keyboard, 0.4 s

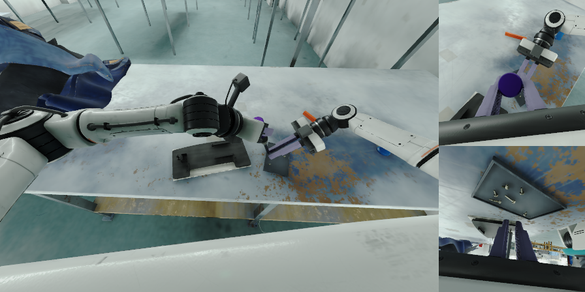R 205 487 317, -77 62 -15, 19 0 -98, 15. L 136 340 311, 65 62 44, 70 -26 -67, 37. Base. Head -6 54. Camera 531, 0 81 59, 100 0 0

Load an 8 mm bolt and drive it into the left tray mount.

R> d6 r4 w1 z7 L> x10
